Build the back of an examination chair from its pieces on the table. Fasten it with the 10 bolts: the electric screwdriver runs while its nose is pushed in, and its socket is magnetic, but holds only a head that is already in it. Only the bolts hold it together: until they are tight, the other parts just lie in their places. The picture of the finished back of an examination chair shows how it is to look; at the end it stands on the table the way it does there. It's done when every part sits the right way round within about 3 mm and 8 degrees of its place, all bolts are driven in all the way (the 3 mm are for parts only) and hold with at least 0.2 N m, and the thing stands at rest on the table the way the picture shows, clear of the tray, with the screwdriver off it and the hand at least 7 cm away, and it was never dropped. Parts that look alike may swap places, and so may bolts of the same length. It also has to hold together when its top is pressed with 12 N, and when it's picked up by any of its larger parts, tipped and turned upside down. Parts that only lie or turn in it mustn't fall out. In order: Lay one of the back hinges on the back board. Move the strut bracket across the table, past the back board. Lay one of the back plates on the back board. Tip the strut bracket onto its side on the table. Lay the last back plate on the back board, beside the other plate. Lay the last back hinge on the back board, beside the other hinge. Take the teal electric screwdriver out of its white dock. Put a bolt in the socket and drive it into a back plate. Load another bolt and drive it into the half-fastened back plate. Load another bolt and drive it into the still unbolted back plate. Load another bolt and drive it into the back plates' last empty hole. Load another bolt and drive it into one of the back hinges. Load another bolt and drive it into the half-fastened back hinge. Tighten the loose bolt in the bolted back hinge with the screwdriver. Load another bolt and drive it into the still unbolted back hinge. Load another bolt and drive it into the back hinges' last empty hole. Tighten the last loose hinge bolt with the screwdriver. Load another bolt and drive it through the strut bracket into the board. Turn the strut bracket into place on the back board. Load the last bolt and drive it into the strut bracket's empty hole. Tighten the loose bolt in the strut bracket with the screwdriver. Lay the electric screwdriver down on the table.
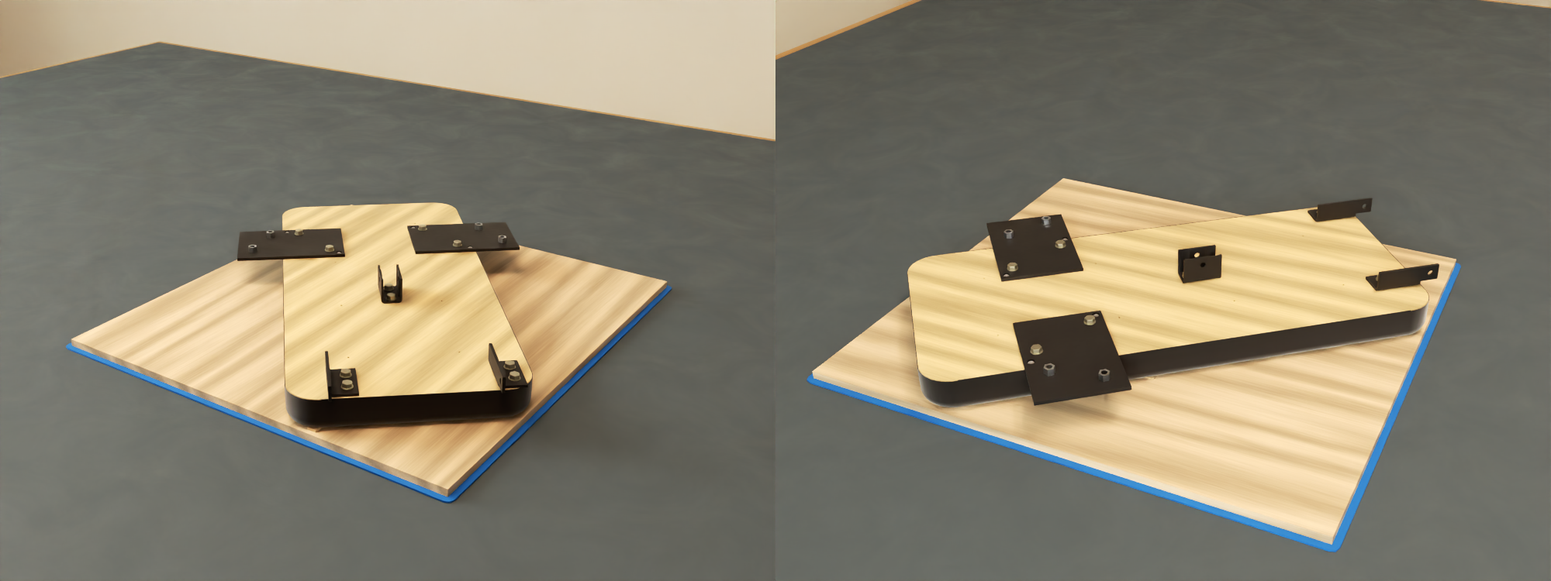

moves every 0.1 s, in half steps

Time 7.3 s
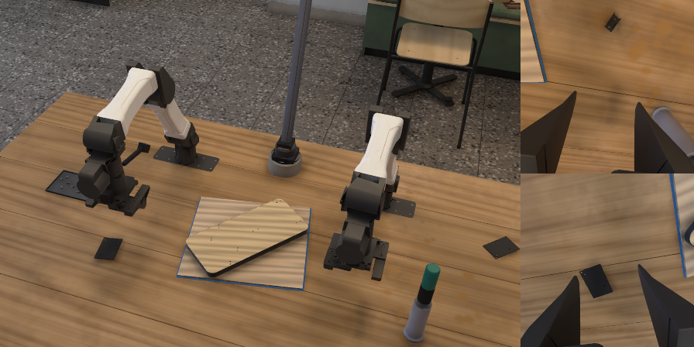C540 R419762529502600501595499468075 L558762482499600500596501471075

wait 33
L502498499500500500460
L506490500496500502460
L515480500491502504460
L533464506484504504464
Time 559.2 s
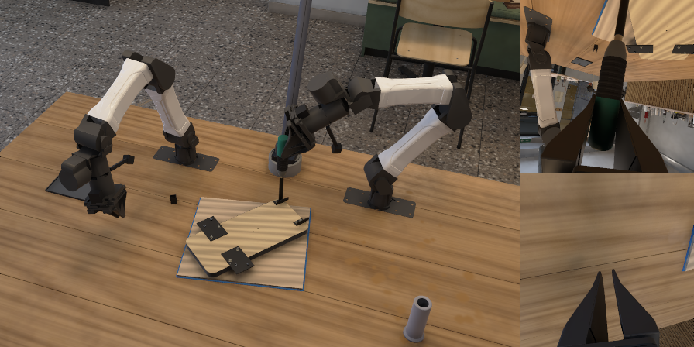C540 R407773530511596474597483480013 L514736558413550497506504400030

R397510555513524510500
R400508558513524510500
R403510563512524508500
R405512569514524507500
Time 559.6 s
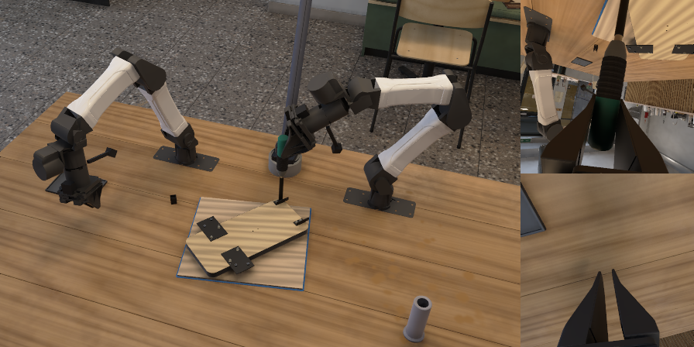C540 R388775542502598479593491463013 L514736558413550497506504400030

R410514576515524505500
R415516582515524505500
R423516587517522504500
R429518591516522502500 L573610498499500444500
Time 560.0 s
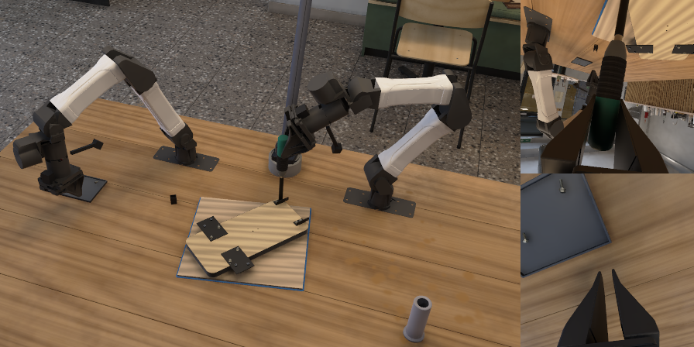C540 R372778558495599489586498448013 L514736558413550497506504400030

R432520593515522500500 L548574496498500464500
R438520592516522498500 L525532492497498482500
R449518588514518498500 L501494491497498499500
R464520571512514497500 L490478491498498505500
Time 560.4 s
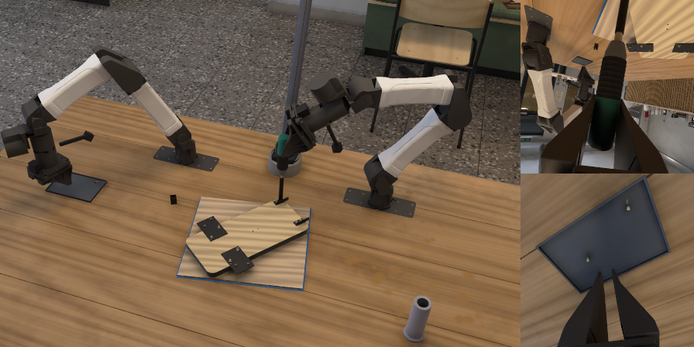C540 R361781574494600497578503437013 L514733557412547496507503400030

R481524549510510498500 L489478494499500507500
R489530531
R496534517
R502536510 L490480496
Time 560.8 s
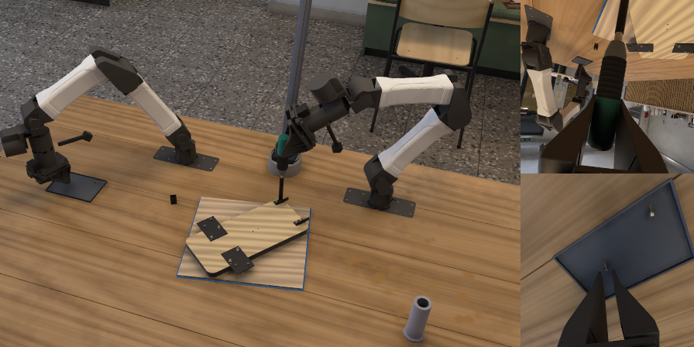C540 R359785578494600500575504434013 L513733557412547496507504400030

R504532509
hold
R501516508
hold
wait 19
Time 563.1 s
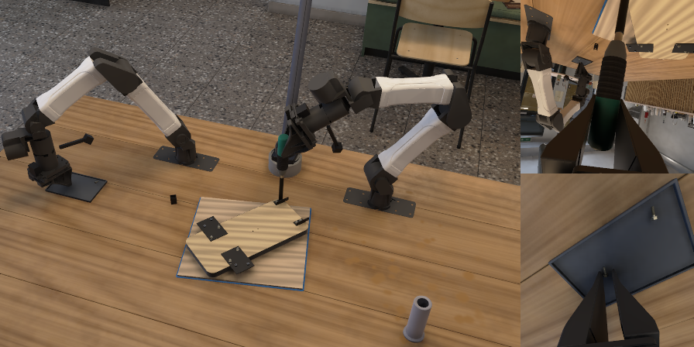C540 R359787579494600500575504434013 L513733557412547496507504400030

R501512508503500497493 L490478496
L486466497498500512500
L484452498498500516500
L483434500
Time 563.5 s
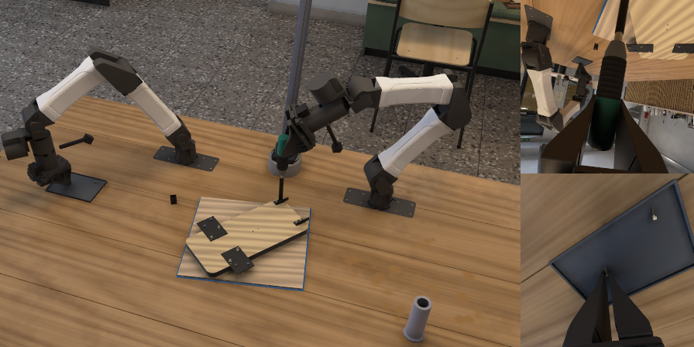C540 R359787579495600500575504434006 L513733557412547496507504400030

R499512507504500498497 L480416499500502517500
R499508507 L469396493499496524500
R499500507502500499500 L451394485498490531500
R496490506501496502506 L428402471498482533500
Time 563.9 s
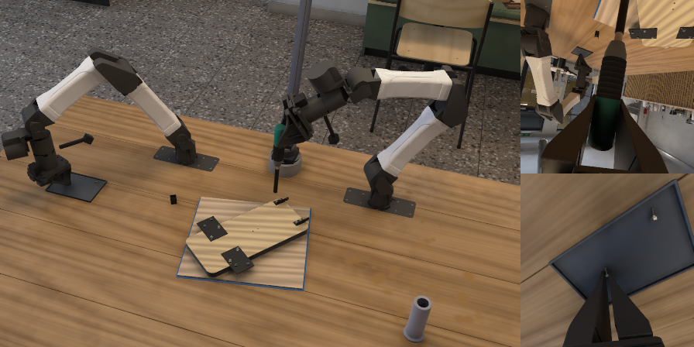C540 R359786579495600500575504434006 L510724556410544493509504400030

R493478503502490504500 L408404466498478538500
R494478500502472506500 L397398464500476541500
R494484500502448506500 L394394463501474545500
R497486499504424505500 L395392461502474547500
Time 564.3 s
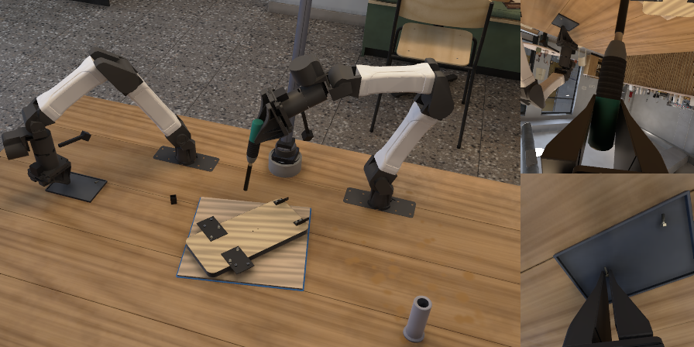C540 R359786579495600500586504450006 L493715549408532479524505403030

R502488499506410504500 L401394463503474549500
R502490499504418505500 L415402467502478547500
R500494500503438503500 L429410475502480542500
R498502501503464503500 L450420484501486534500
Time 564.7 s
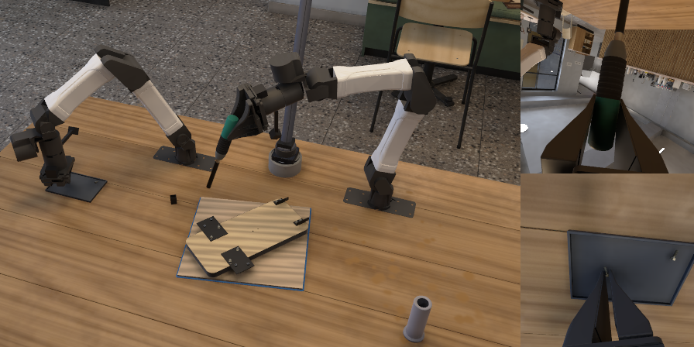C540 R359785579495600499600505500006 L478708542408518465537511408030

R500512500503482501500 L468426489501492530500
R503512501
R503512501502496499514 L487434499500498526500
R503512501502498499507
